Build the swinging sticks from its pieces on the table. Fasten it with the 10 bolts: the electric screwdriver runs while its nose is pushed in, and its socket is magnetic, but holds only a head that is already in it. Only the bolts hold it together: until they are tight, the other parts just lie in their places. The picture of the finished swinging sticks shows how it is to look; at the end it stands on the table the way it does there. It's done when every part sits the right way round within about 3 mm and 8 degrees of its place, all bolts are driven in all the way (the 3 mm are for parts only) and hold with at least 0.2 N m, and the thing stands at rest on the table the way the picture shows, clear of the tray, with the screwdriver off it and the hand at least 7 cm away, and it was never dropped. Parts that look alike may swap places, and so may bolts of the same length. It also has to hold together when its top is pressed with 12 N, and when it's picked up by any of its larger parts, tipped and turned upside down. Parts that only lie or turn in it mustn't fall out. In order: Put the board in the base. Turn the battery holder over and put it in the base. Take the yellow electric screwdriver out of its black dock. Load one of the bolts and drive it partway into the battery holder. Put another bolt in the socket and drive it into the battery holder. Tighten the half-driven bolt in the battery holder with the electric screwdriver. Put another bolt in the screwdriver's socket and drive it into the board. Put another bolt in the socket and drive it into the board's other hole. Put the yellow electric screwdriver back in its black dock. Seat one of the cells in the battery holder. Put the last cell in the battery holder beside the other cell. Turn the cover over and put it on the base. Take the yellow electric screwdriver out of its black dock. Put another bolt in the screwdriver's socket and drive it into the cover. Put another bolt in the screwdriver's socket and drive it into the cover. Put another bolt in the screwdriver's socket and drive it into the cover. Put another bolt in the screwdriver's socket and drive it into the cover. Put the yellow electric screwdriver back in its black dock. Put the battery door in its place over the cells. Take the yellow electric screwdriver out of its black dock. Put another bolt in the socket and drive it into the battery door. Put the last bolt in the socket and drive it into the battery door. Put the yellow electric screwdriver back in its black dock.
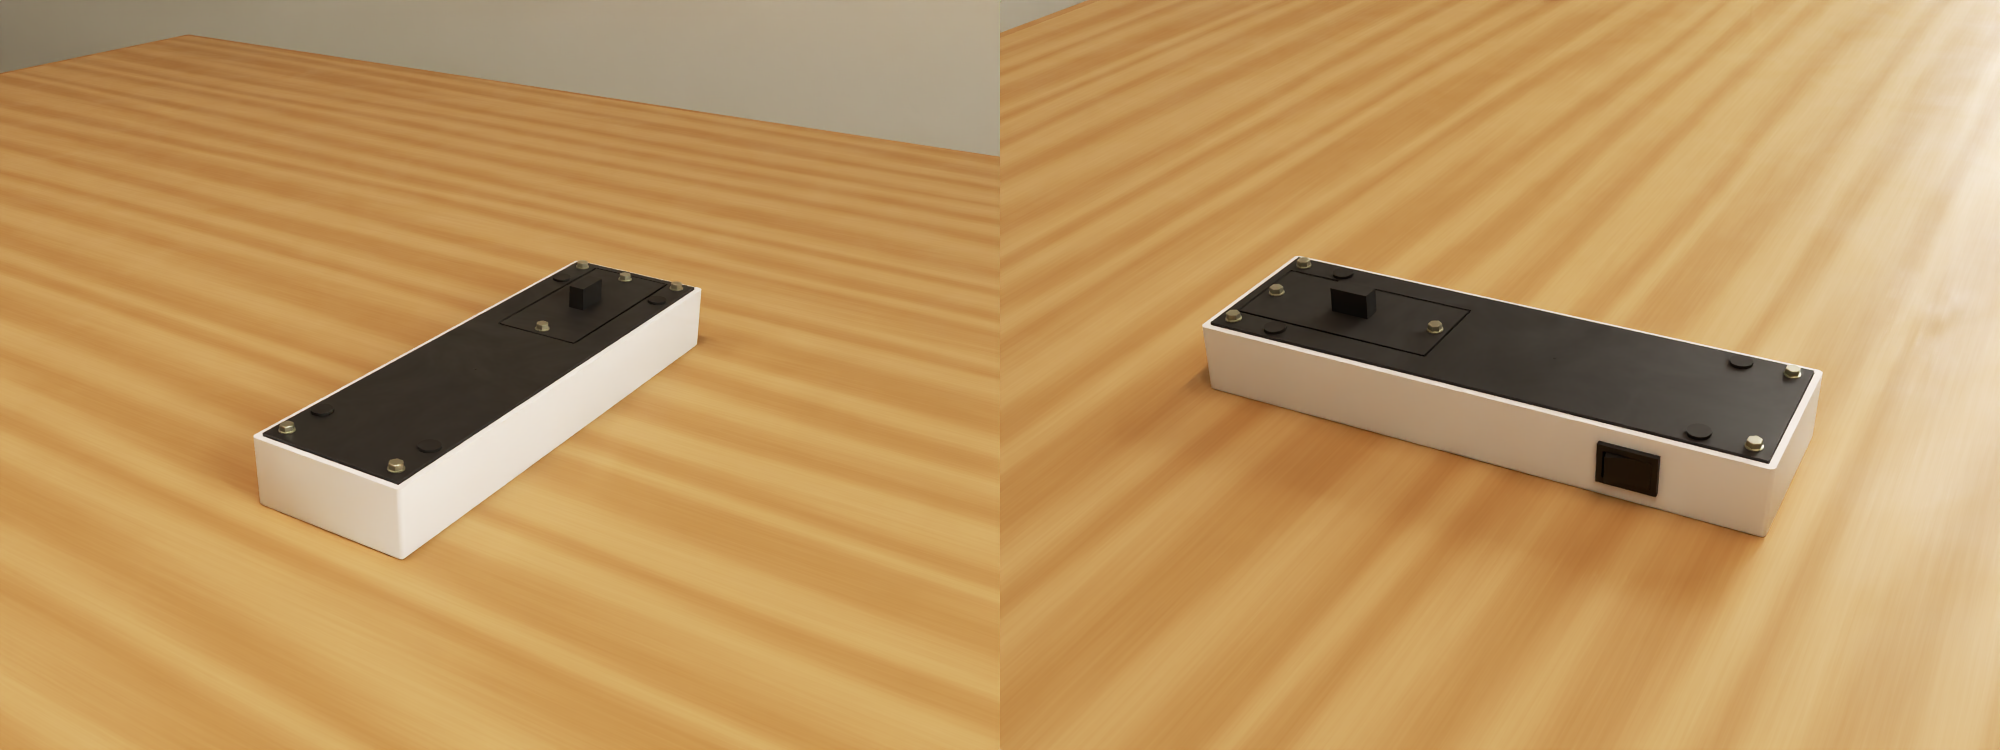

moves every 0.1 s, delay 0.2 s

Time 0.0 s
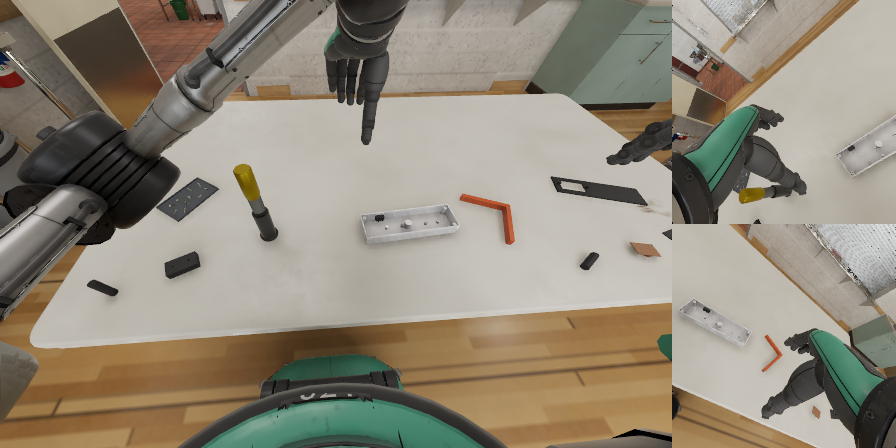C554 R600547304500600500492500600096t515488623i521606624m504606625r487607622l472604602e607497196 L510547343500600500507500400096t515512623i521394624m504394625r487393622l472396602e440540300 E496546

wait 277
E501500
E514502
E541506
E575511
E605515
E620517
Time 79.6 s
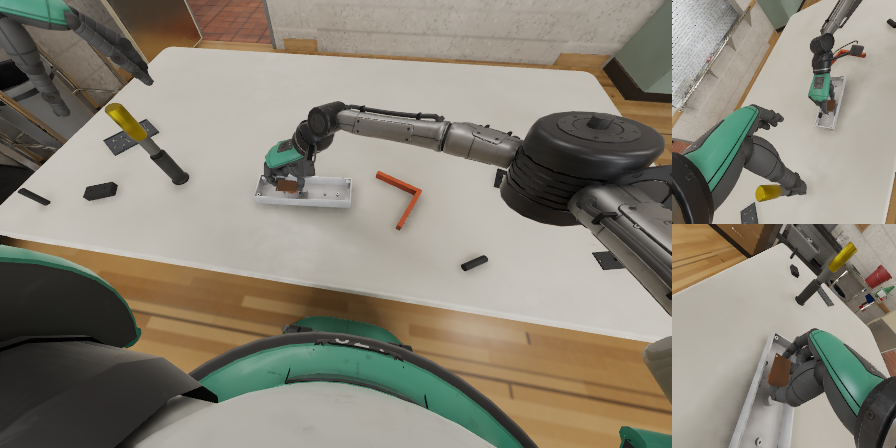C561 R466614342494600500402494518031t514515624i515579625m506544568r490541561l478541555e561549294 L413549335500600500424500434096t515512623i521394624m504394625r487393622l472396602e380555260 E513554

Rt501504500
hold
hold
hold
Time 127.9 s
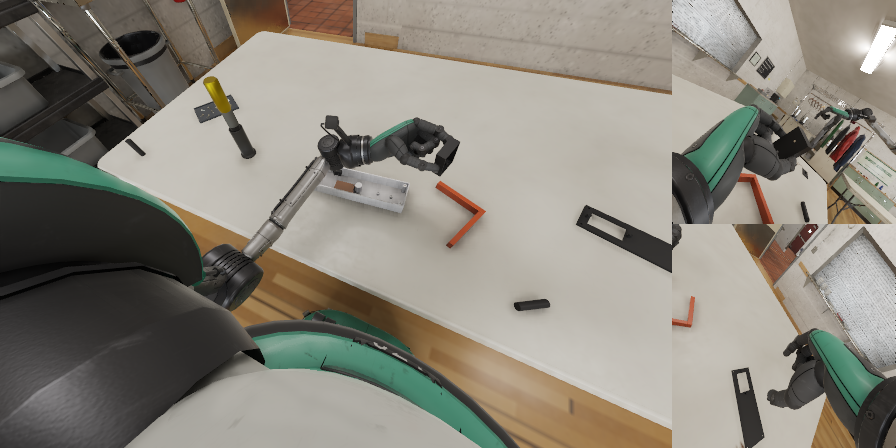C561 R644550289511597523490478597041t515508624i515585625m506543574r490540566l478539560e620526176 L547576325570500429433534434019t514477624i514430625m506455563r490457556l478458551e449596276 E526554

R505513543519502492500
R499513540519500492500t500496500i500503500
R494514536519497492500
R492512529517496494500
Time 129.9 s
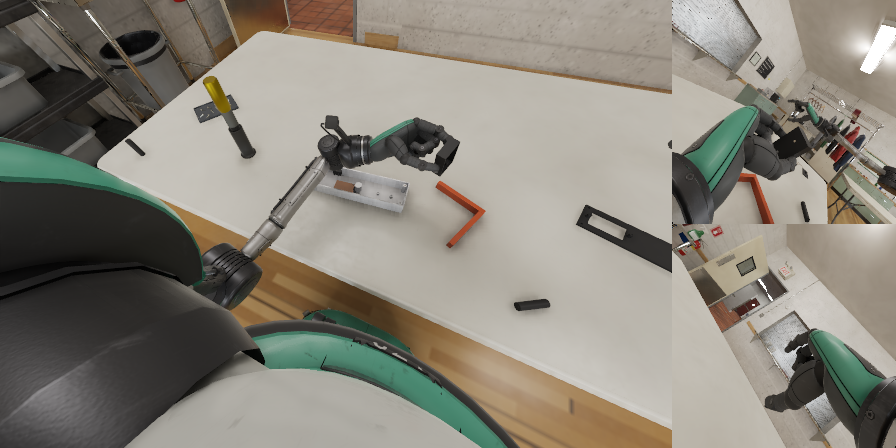C561 R633562328519558579469427561054t515500624i515594625m506543574r490540566l478539560e621551192 L547576325570500429433534434019t514477624i514430625m506455563r490457556l478458551e448596276 E526554

R464511500514486500500
R462510497513485501500
R461510494512484501500
R461509490511483502500e475522507
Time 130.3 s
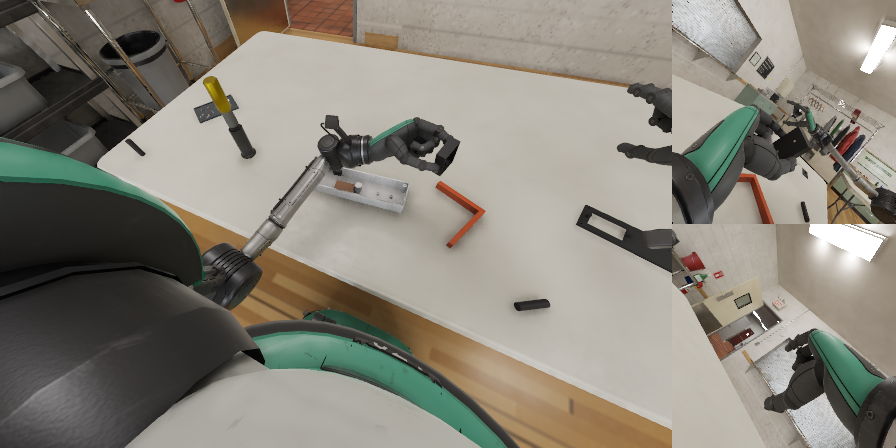C561 R619566329503542591459418539058t515498624i515597625m506543574r490540566l478539560e607575197 L547576325570500429433534434019t514477624i514430625m506455563r490457556l478458551e448596277 E526554

R462509487510483503500
R463509484509483504500
R464509481508482504500
R465509478508482504500e481512503
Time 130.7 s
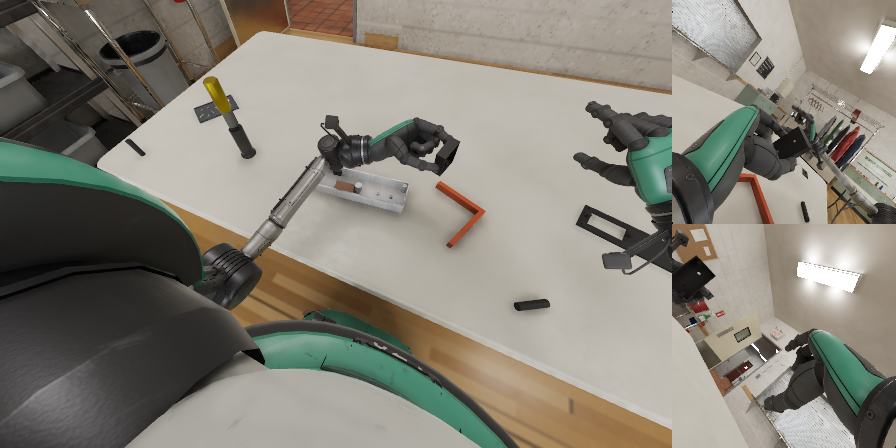C561 R603569324481527594456412517058t515498624i515597625m506543574r490540566l478539560e596586200 L547576325570500429433534434019t514477624i514430625m506455563r490457556l478458551e448596277 E526554

R467508476507482505500
R468508474507481505500
R470507473506481505500e484508502
R472508471505481506500
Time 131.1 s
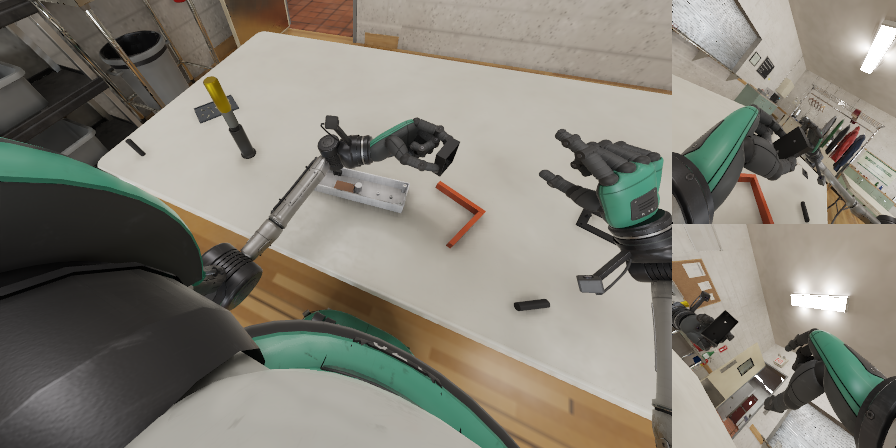C561 R589572315458515590460408496058t515498624i515597625m506543574r490540566l478539560e588591200 L547576325570500429433534434019t514477624i514430625m506455563r490457556l478458551e448596277 E526554

R472508474505481506500
R472507481504483505500
R470505494503487504500
R467503510501491502500
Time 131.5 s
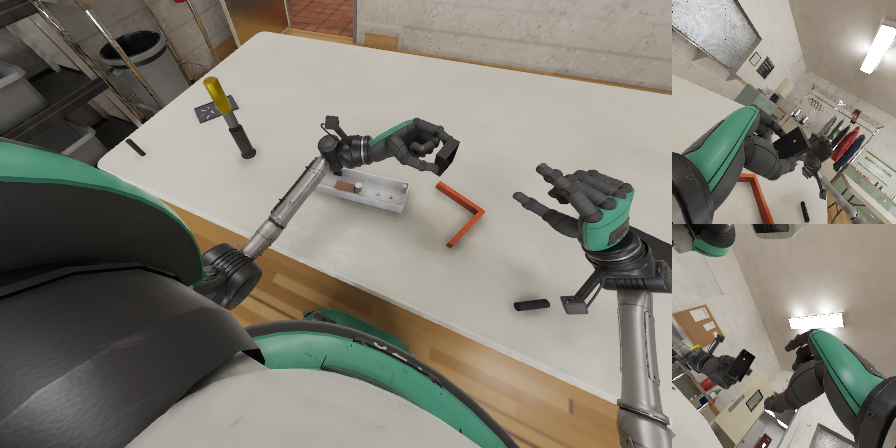C561 R577575304437503578471407479058t515498624i515597625m506543574r490540566l478539560e582594199 L547576325570500429433534434019t514477624i514430625m506455563r490457556l478458551e448596277 E526554

R466501522501495501500
R468500528
R473500525e493502518
R481499518
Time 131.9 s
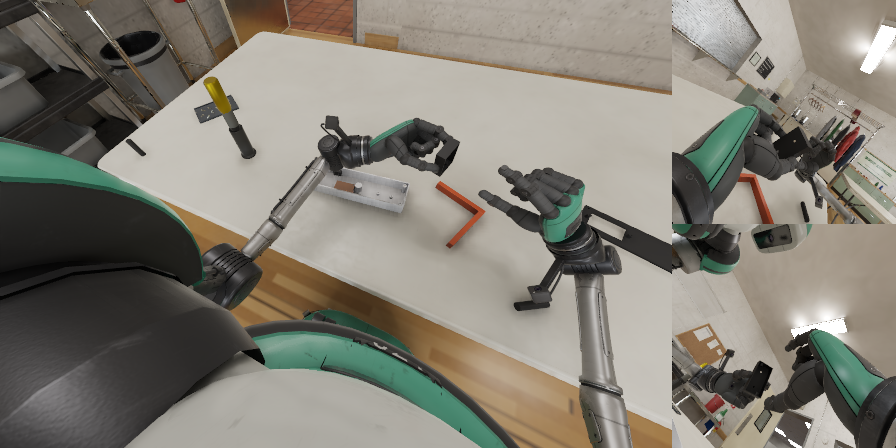C561 R565576306429499571476406474058t515498624i515597625m506543574r490540566l478539560e578596205 L547576325570500429433534434019t514477624i514430625m506455563r490457556l478458551e448596277 E526554

R489500510
hold
R499500501
hold
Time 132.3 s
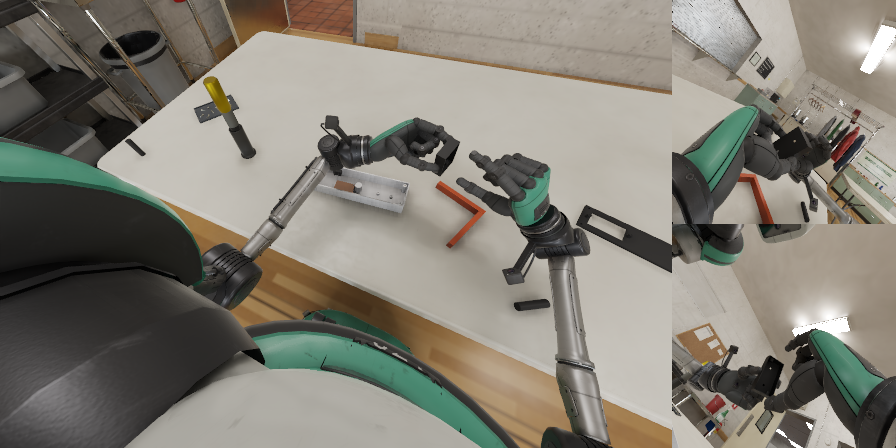C561 R557576315429499570476406474058t515498624i515597625m506543574r490540566l478539560e575597211 L547576325570500429433534434019t514477624i514430625m506455563r490457556l478458551e448596276 E526554

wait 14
R498500501
R497500502
R495499504 Lt502479494
R493499506
R491499509
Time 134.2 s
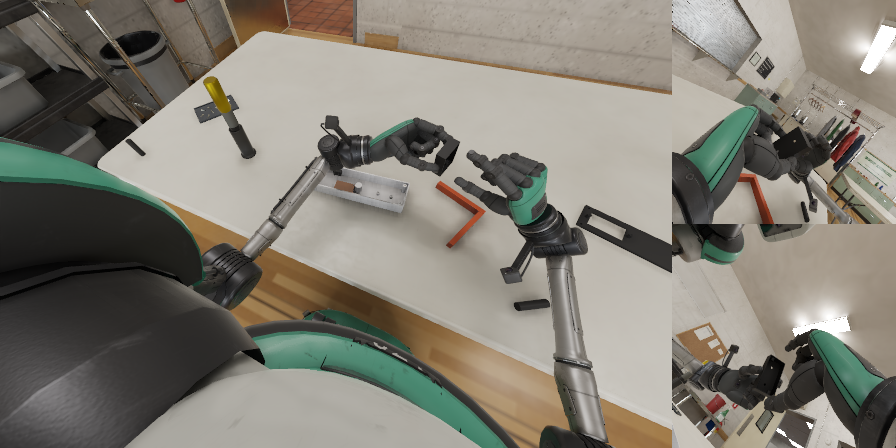C561 R556576315429499570476406474058t515498624i515597625m506543574r490540566l478539560e575597211 L547576325570500429433534434019t514477624i514430625m506455563r490457556l478458551e448596277 E526554

R491500510499500500500
R491500509
R492500507
R494499505
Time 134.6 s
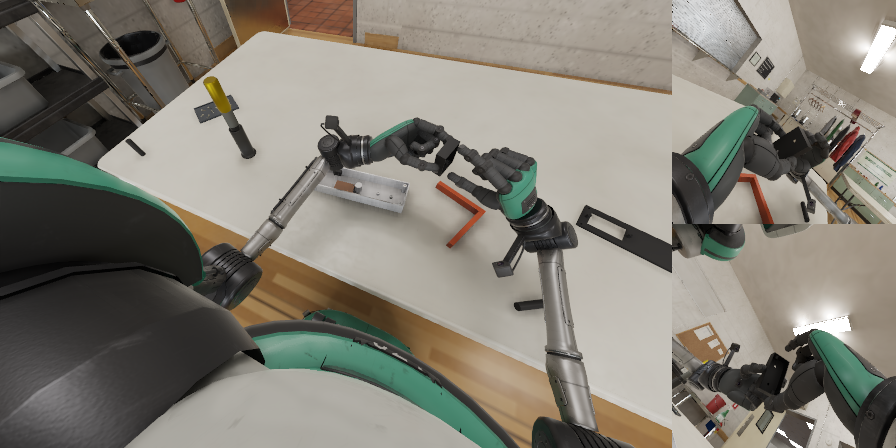C561 R553576318429499570476406475058t515498624i515597625m506543574r490540566l478539560e573597214 L547576325570500429433534434019t514477624i514430625m506455563r490457556l478458551e448596277 E526554

R497500504
R499500502
hold
hold
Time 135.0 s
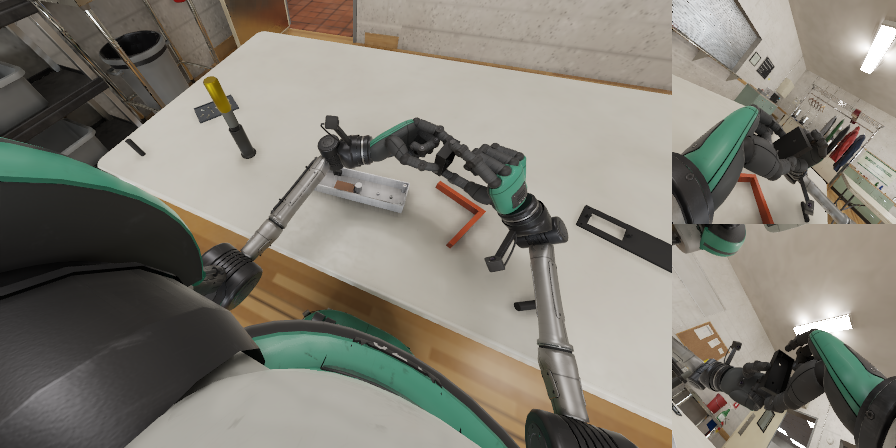C561 R551576321429500570476406475058t515498624i515597625m506543574r490540566l478539560e572597216 L547576325570500429433534434019t514477624i514430625m506455563r490457556l478458551e448596277 E526554

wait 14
Rt500504500i500496500
Rt500510500i500491500
Rt500512500i500488500 Lt501480495
Rt500511500i500489500
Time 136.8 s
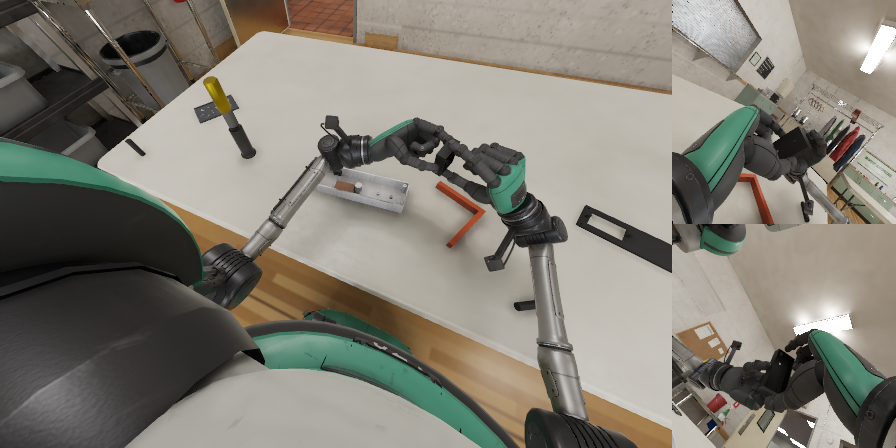C561 R551576321429500570476406475054t515500624i515594626m506543574r490540566l478539560e572597216 L547576325570500429433534434019t514477624i514430625m506455563r490457556l478458551e448596277 E526554

Rt500502500i500498500m500500499r500501499l501501499
Rm500500498r500501498l501501498
Rm500500497
Rt500503500i500497500r500500498l500500498
Rm500500498
hold
Rr500500499
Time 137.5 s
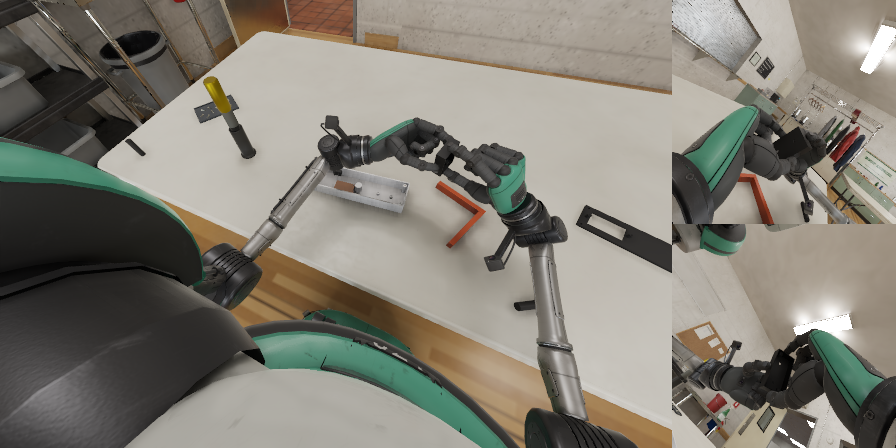C561 R551576321429500570476406475044t515506624i515587625m506544571r490540563l479540557e572597216 L547576325570500429433534434019t514477624i514430625m506455563r490457556l478458551e448596277 E526554

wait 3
Rt500505500i500496500
Rt501511500i501490500m500500499l500500499
Rt501518499i501483499m500500497r500501498l500501498
Rt501522498i502479498r500500497l501501498
Rt501522498i502479498m500500497r500500497l501501498
Ri502479498m500500497r500501497l501501498
Rm500500497r500501497l500500498
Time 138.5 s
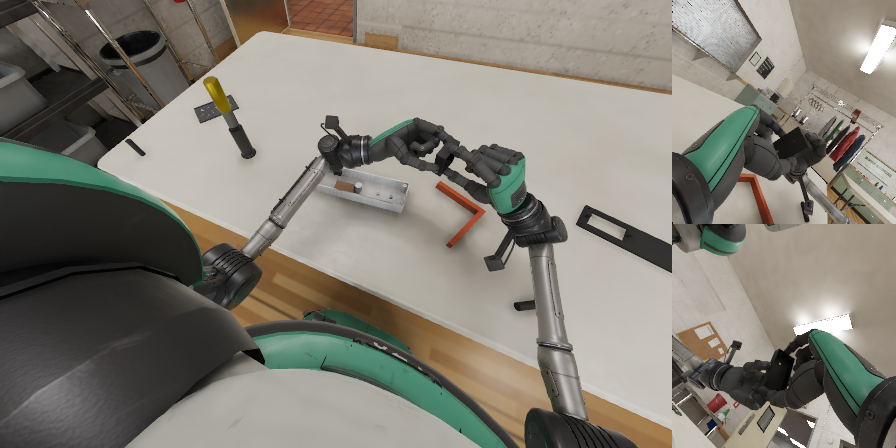C561 R551576321429500570476406475042t515508624i515586625m506544568r490541560l479540555e572597216 L547576325570500429433534434019t514477624i514430625m506455563r490457556l478458551e448596277 E526554

Rm500500497l500500498
Rm500501498r500501498l500500498
Lt501487497i502512497
Rt502522498m500501499l500501499 Lt500498500i500502500
Rr499501499 Lt500501500i500499500
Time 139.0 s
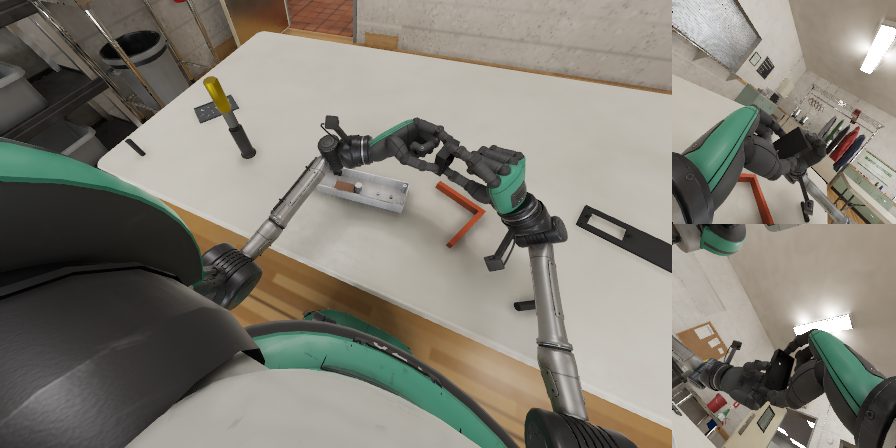C561 R551576321429500570476406475042t515508624i515586625m506544563r490542557l478541552e572597216 L547576325570500429433534434019t514477624i514430625m506455563r490457556l478458551e448596276 E526554

Lt500501500i500499500
Lt500502500i500498500
Lt500502500i500498500
Lt500507500i500493500m500501503r500501502l500501502
Lt501507500i501493500m500501507r500501504l500501503
Lm500502507l501502505
Lt501502500m500500506r500501506l500501503
